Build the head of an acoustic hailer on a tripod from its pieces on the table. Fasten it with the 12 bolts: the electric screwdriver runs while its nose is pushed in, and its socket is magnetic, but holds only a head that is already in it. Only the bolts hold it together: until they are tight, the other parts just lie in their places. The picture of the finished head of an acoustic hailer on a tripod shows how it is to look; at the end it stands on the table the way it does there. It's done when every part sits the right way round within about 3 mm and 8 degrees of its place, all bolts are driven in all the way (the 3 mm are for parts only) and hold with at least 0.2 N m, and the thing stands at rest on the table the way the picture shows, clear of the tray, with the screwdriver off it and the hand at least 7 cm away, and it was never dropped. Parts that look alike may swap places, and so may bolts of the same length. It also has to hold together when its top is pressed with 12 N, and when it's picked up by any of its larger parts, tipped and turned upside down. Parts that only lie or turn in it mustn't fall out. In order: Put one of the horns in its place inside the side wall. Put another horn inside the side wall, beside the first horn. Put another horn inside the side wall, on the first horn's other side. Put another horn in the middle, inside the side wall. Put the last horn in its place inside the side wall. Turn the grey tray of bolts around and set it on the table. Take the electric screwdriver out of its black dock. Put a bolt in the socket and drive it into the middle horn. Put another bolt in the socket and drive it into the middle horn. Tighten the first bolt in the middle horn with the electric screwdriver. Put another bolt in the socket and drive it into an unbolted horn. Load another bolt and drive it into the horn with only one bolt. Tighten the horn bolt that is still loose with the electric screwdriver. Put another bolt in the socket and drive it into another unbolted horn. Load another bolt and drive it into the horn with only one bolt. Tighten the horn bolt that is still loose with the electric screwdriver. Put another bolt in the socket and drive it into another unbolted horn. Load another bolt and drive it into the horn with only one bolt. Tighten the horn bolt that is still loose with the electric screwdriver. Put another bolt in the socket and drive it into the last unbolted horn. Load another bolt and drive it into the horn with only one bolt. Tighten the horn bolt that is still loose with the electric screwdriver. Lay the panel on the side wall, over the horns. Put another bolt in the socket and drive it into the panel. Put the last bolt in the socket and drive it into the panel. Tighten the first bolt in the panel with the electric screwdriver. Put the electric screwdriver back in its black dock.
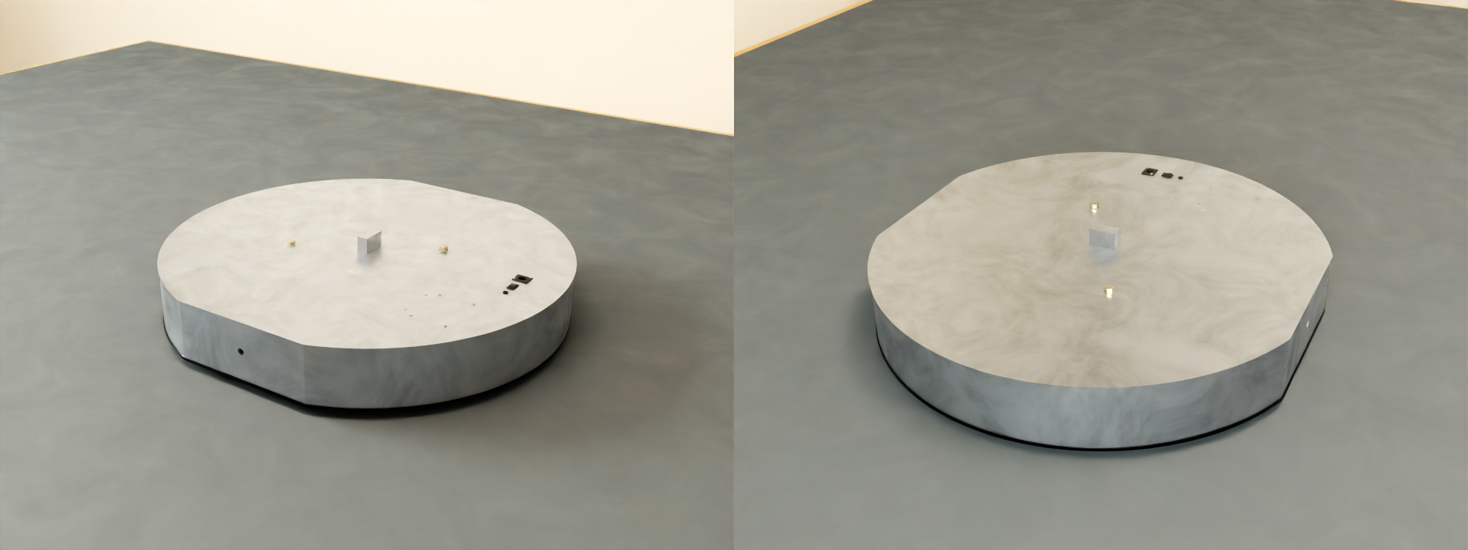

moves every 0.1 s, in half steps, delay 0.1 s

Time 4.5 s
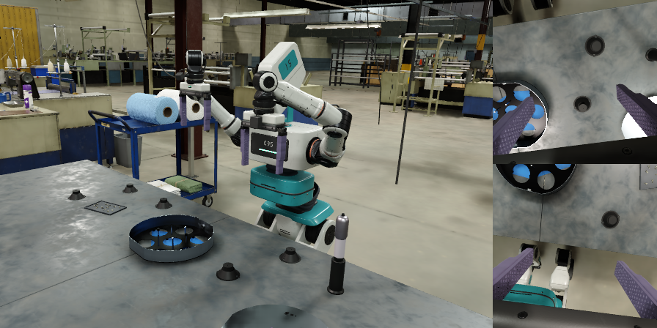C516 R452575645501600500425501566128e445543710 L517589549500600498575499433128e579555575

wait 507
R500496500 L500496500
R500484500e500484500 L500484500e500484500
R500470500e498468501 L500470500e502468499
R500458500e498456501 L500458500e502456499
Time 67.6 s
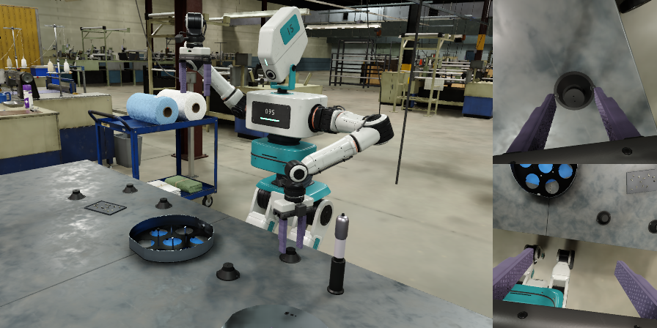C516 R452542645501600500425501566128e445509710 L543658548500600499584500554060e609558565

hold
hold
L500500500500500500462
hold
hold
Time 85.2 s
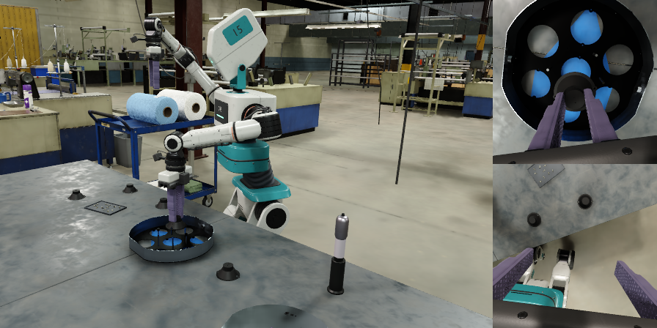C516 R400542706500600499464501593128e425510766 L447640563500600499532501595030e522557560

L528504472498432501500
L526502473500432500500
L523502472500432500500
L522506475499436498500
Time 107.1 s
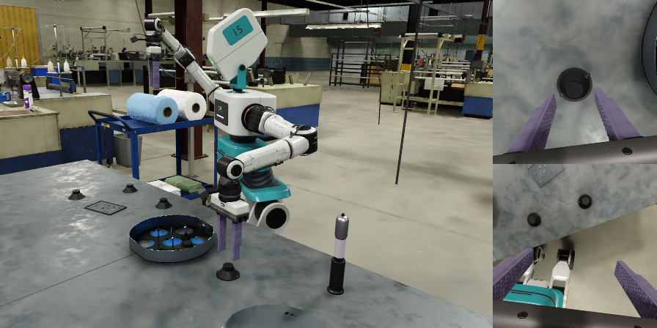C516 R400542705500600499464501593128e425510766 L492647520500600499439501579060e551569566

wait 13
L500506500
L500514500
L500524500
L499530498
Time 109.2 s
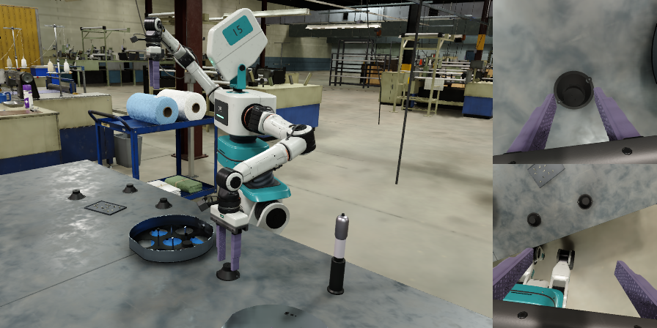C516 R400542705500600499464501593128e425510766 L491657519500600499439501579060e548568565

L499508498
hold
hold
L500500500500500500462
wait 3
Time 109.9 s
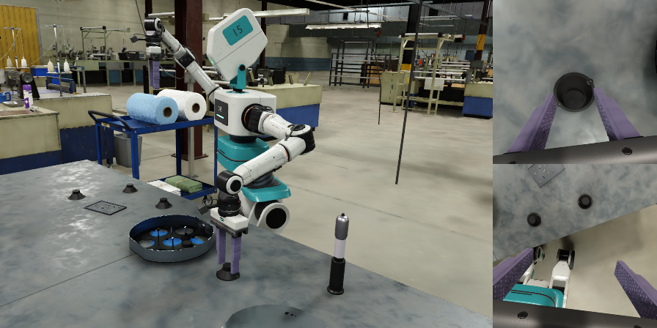C516 R400542705500600499464501593128e425510766 L491658519500600499439501579060e548568565

hold
hold
hold
hold
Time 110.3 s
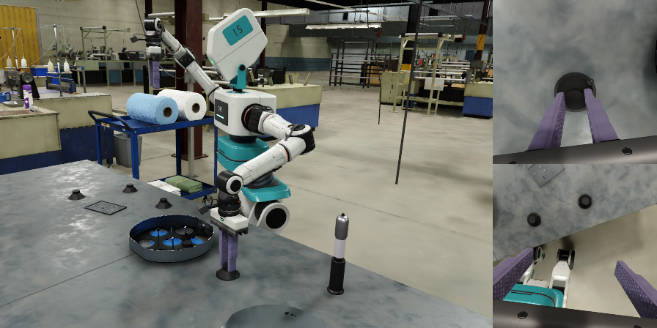C516 R400542705500600499464501593128e425510766 L491658519500600499439501579030e548568565

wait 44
L501492502
L501480502
L501462502
L500446504
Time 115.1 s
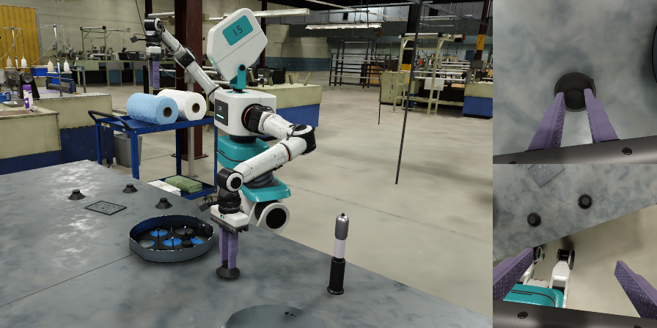C516 R400542705500600499464501593128e425510766 L491654519500600499439501579030e549568566

L492442518500504500500
L483444534500508500500
L475460552502512499500
L466476569502516499500
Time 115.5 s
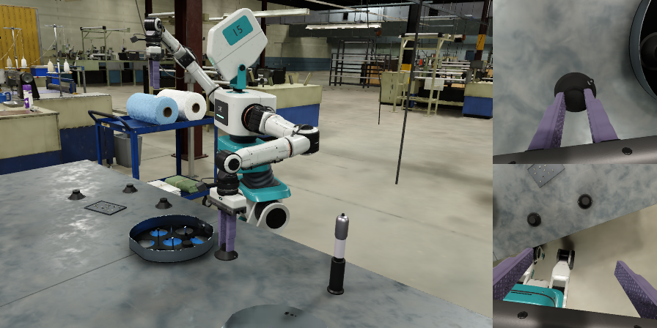C516 R400542706500600499464501593128e425510766 L488642527500600499443501582030e553568567

L458490578502518499500e500506500
Re499498503 L450498583502520499500
L449502586502522499500e484496493
L451500590501522502500
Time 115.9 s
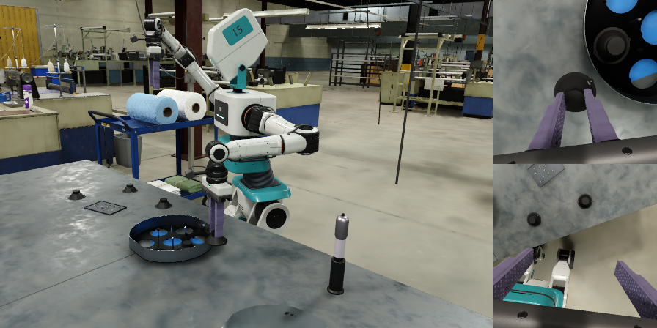C516 R400542705500600499464501593128e425509766 L478641545500600499456501590030e551568566

L453498589501520502500
L452498584503520501500
L455504578503518501500
L460510570503516501500
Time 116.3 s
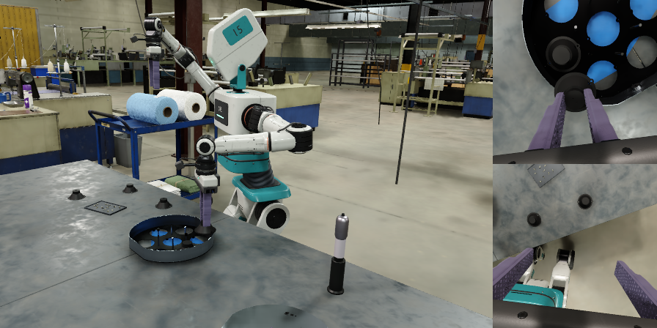C516 R400542706500600499464501593128e425510766 L468641564500600499470501595030e544566564

L470522555500514500500
L480538537500510500500
L488546519e478492494
L495546508501502502500
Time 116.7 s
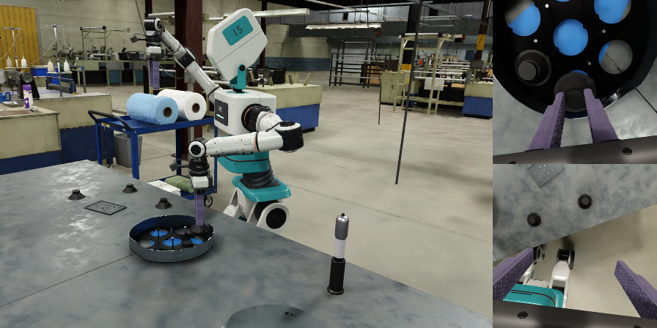C516 R400542705500600499464501593128e425509766 L463649573500600499477501597030e537565561

L500538500
L502526499
L500512500
hold
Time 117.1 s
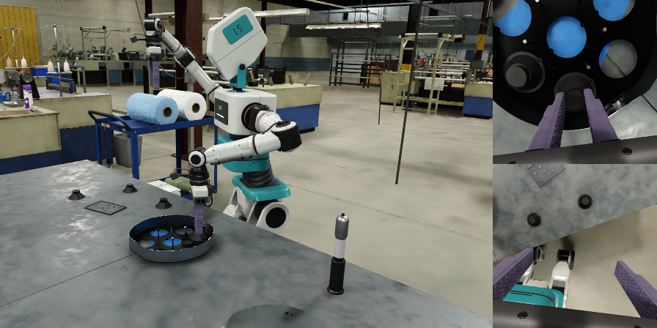C516 R400542705500600499464501593128e425509766 L463655573499600499478500598030e536565561

L500500500
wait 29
L502504499
L503508498
L502508499
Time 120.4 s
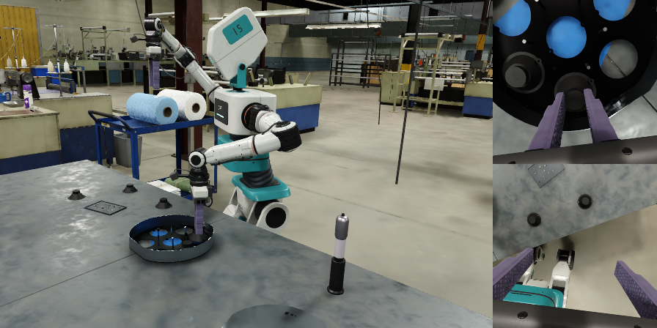C516 R400542706500600499464501593128e425509766 L463655573499600499478500598030e536565561

L500506500
L500504500
hold
hold
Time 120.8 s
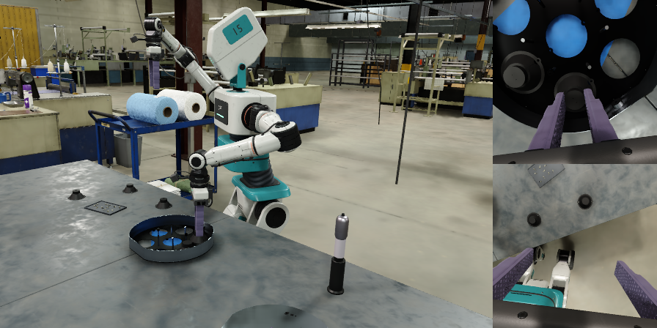C516 R400542706500600499464501593128e425509766 L464656573499600499478501598030e535565561

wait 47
R499500503 L500502500500500500515
R497500511
R495500524e507502519
R491498543e514500531
R486498559e520500542
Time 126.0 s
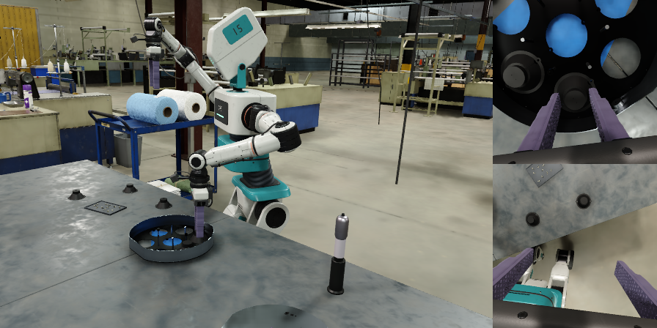C516 R399542711500600499464501593128e426509770 L464657573499600499478501598045e536565561

R484500575e524500553
R485500584e529500557 L500496500
R484500586e533500555 L500486500
R483500585e535500547 L499472503
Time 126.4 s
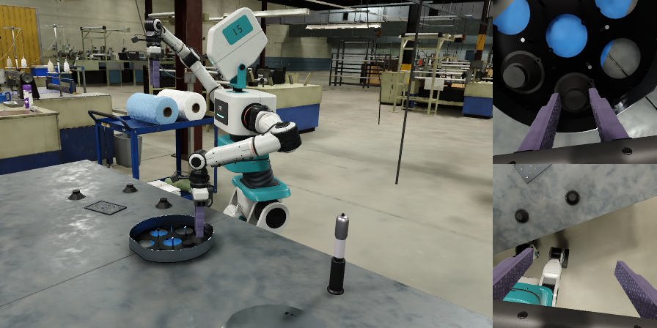C516 R396542726500600499464501593128e433510783 L464656573499600499478501598045e536565561

R485500576e532500539 L495460508
R488500563e527498530 L490452518
R492500545 L480454533
R493500527e512500509 L470464551502500499503e460482491
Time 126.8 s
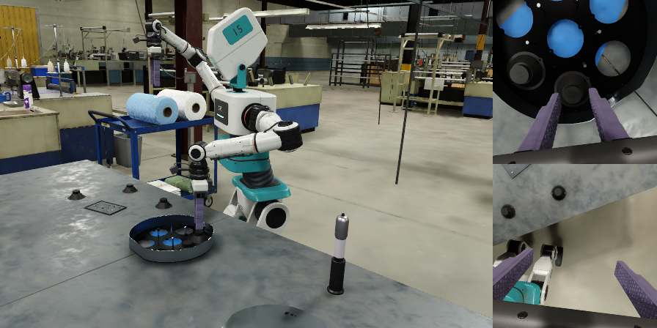C516 R393542742500600499464501593128e438510790 L462647576499600499478501598045e535564561

R495502512 L460480570
R499500503 L453492581500500500505
L453500589
L448502589
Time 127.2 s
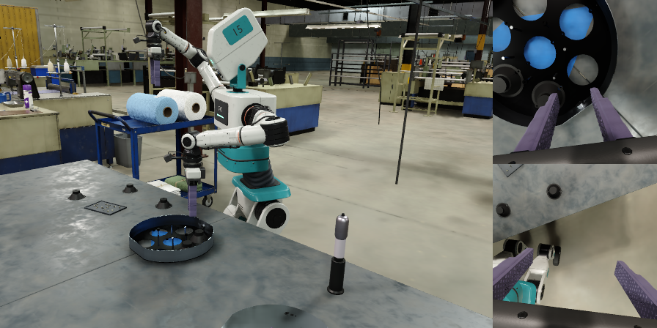C516 R393542744500600499464501593128e439510790 L453643592499600499478501598050e518559559

L446504590e394480509
L445506588501500502503
L447504587
L450500588e402490535
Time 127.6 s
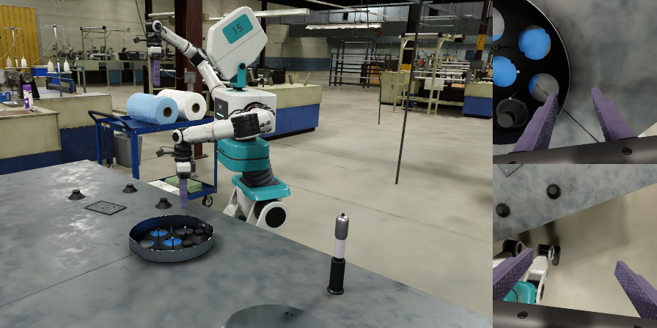C516 R393542744500600499464500593128e439509791 L441644614499600499478500598053e494556564

L447498587
L446498586502500499504
L448500589
L448502589501500502500
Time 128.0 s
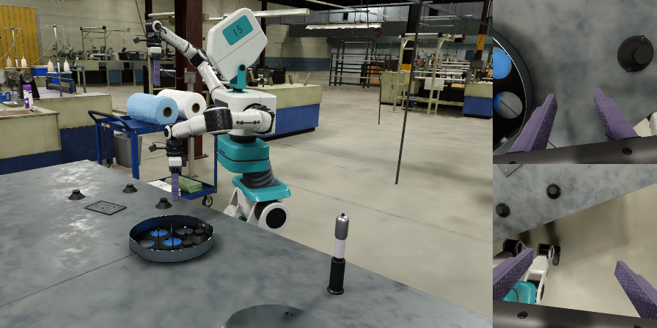C516 R393542744500600499464501593128e439510790 L429644634500600500478500598057e473555575

L449506586e424500564
L450508581501500502503
L456512568
L469514553
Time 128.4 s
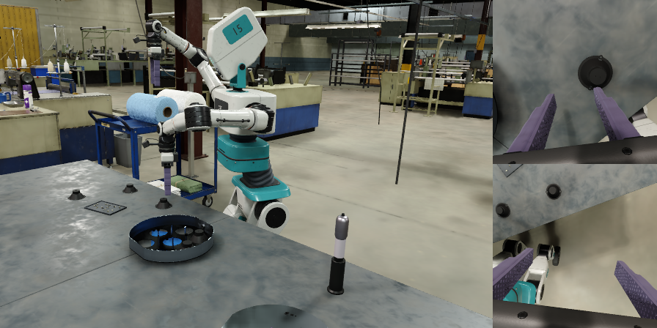C516 R393542744500600499464501593128e439509790 L420645650500600500478500598060e458557589

L480514533
L489512516
hold
hold
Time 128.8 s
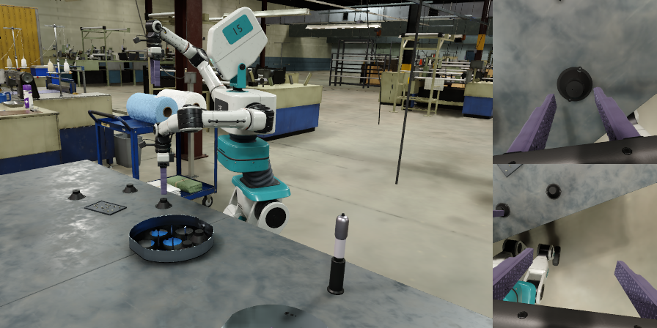C516 R393542744500600499464501593128e439509790 L416648656500600500478500598060e455559594

hold
L500500500
hold
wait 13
L500506500
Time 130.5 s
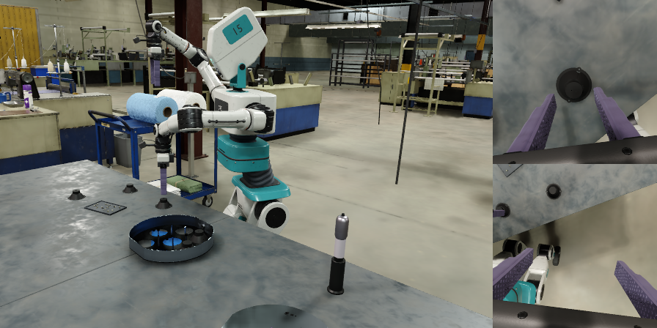C516 R393542744500600499464501593128e439509790 L416648656499600500478499598060e455559593

L500512500
L499522498
L499530498
L502534499
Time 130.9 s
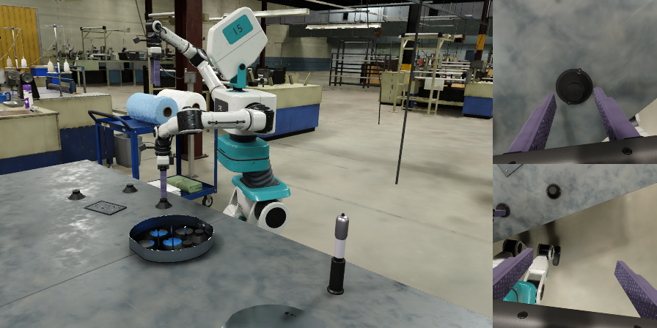C516 R393542744500600499464501593128e439509790 L416653656499600500478499598060e454561594

L503532501
L503524501
L502516499
L499508498
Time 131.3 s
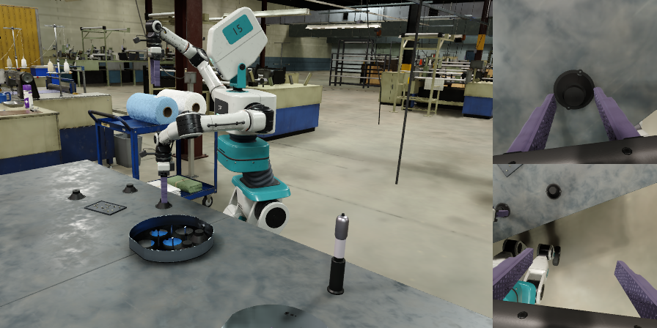C516 R393542744500600499464501593128e439509790 L416658656499600500478499598060e454564594

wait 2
L501500502500500500462
hold
L500500500
hold
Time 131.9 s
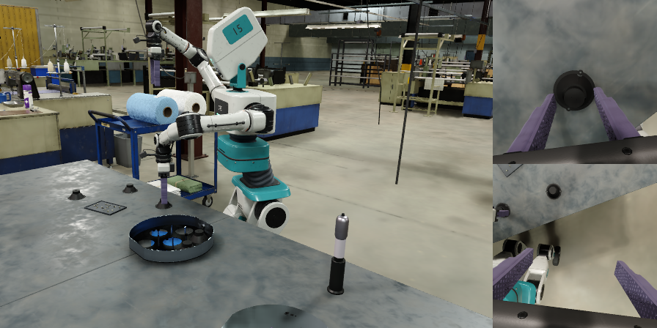C516 R393542744500600499464501593128e439509790 L416658656499600500478499598060e454564594

hold
hold
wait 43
L500498500
L500488500
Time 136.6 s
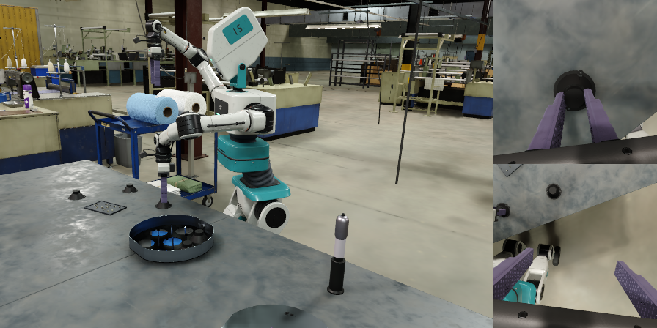C516 R393542744500600499464501593128e439509790 L416658656499600500478499598030e454564594

L499474498
L499454494
L502440487500502500500
L504440472500504500500
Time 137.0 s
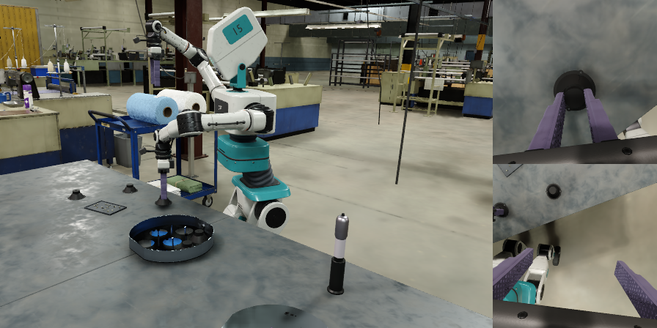C516 R392542744500600499464501593128e439509790 L416651655499600500478499598030e456559592

L508450455500508500500
L510468431499512498500e542476454
L512486411499514498500
L514496403502514499500
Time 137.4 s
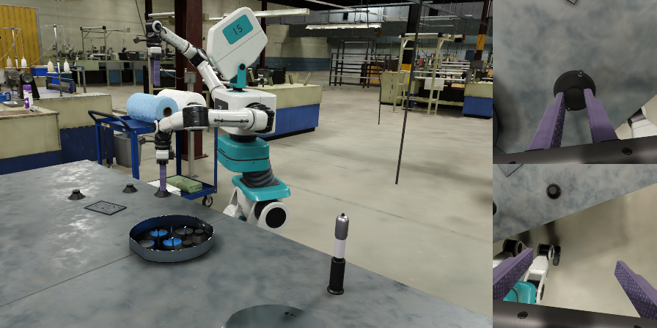C516 R392542744500600499464501593128e439509790 L418642640499600500487500599030e465555582

L518498401500516500500
L520500400499516498500
L520502400499516498500
L520502397499516498500
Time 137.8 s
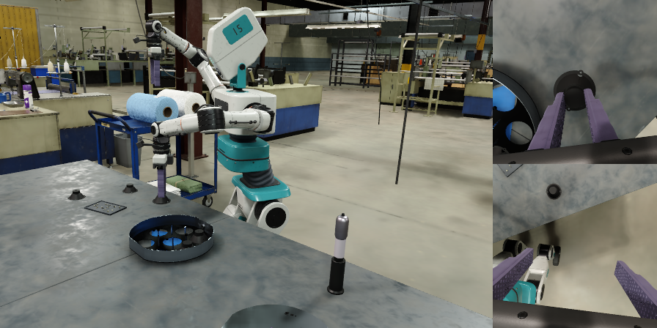C516 R393542744500600499464501593128e439509790 L422641618499600501499499600030e480556570

L519500395498516501500e567500467
L516498398498516501500
L515498400500516500500
L517500399499516498500
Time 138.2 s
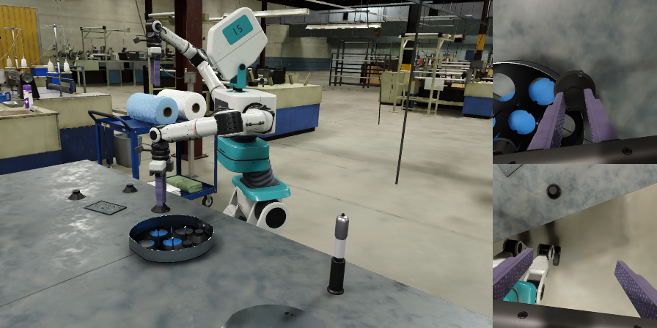C516 R393542744500600499464501593128e439509790 L425641598499600500510500600030e494557564

L519500398497516499500
L518500396498516501500
L516498393500516500500
L518498394500518500500e529500494
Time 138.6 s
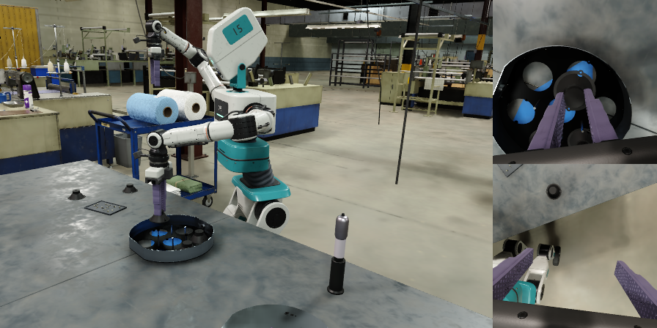C516 R393542744500600499464501593128e439509790 L429641575499600500522500598030e504559561

L518498396498518501500
L517504404497514499500
L515516416497512499500
L512530437498510501500
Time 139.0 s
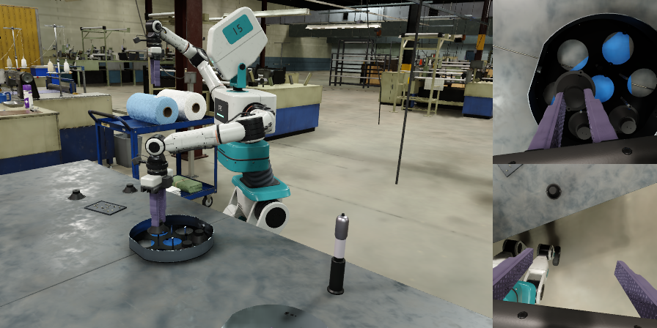C516 R393542744500600499464501593128e439509791 L433642553500600500533500594030e507560560

L508540458498508501500
L504546479
L503546493
L502534499
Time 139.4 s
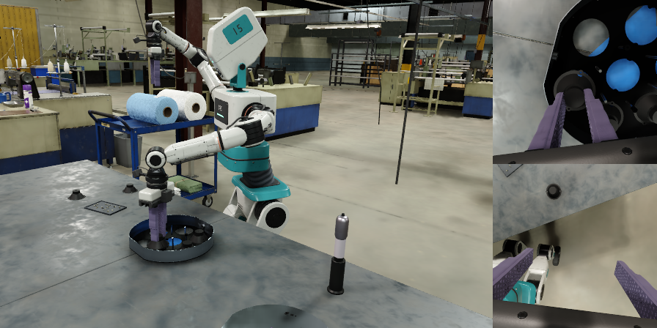C516 R393542744500600499464501593128e439509791 L435651545500600499538501593030e506563560

L501522502
L501510502
hold
hold
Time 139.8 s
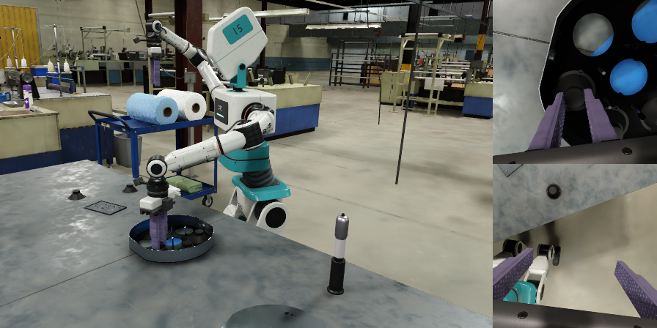C516 R392542744500600499464501593128e439509790 L435655545500600499538501593030e506564560

hold
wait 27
L498502501
L498504504
L498506504
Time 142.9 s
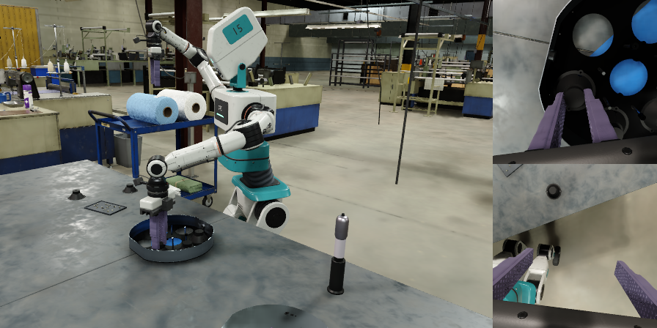C516 R393542744500600499464501593128e439509790 L435655546500600499537501593030e505564561

L498506501
L500504500
hold
hold
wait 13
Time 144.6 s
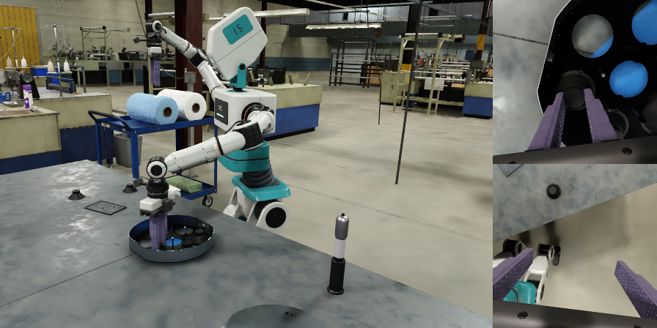C516 R393542744500600499464501593128e439509790 L435656546500600499538501593030e505565561

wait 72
R499502498 L500502500500500500515
R497512495500504500500e493510500
R494526490500508500493e483520503 Le498494501
R489546481500514500500e472530507
R485562474500520500486
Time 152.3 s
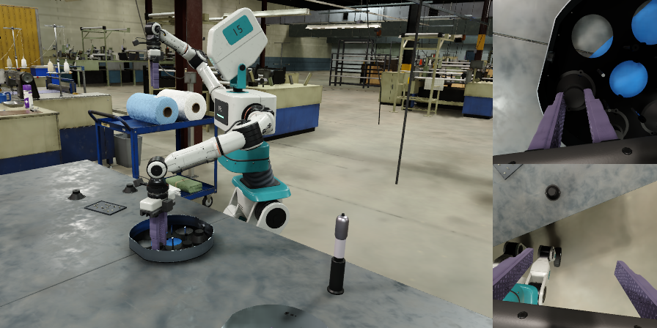C516 R391550741500600500472500596128e436513791 L435656546500600499538501593045e505564561

R481578467500526500500
R477588460500528500479 L500496500
R475594459500528500500 L500484500
R475598459498530501487 L499470498
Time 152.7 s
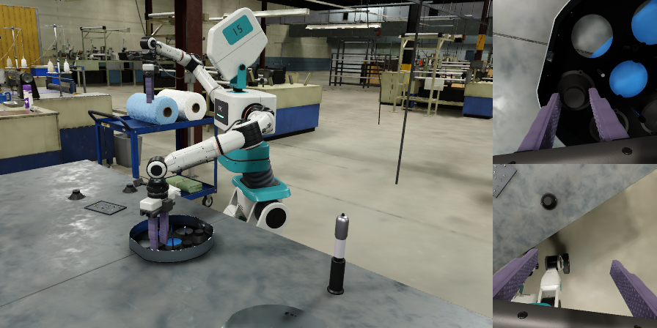C516 R387567734500600500490500600107e430517790 L435655546500600499537501593045e505563561

R477598460498530501500 L502458499
R478594462498530501493e461534486 L504452500
R478594462498530501500 L502454499
R478594459498530501493 L500464500
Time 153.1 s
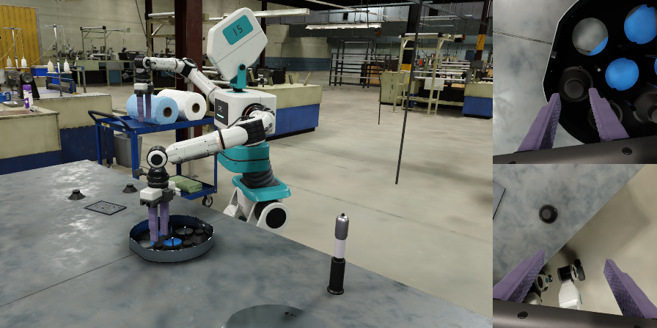C516 R382588725500600500514500599094e422524787 L435645546499600499537501593045e508561560

R477594458498530501500 L500480500
R475596459498530501493e460536468
R475594459498530501500 L500500500
R475590459498528501493
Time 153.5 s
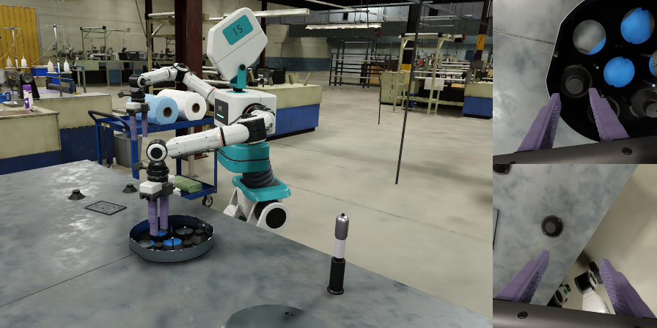C516 R376612714500600500539500592072e413530779 L435643546500600499537501593045e508560560

R477590460498528501500
R475592461498530501493e465550460
R473594462498530501500
R475592461498528501496
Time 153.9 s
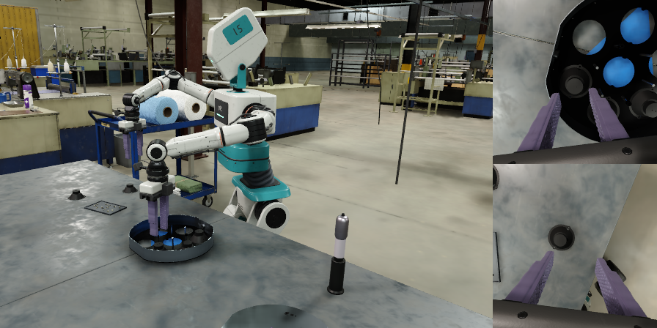C516 R371632706500600499558500581061e406540769 L435643546500600499537501593045e508560560

R481582467499524503500
R485570474499518503500
R491552485498512501500
R494534494498508501500
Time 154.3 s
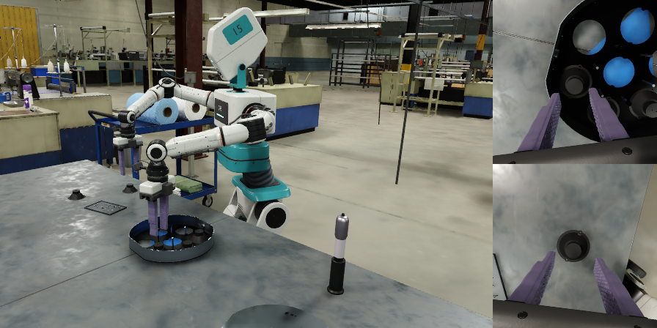C516 R369646701500600499567500574062e402548761 L435643546500600499537501593045e508560560

R496516498
R499504498500500500503
hold
hold
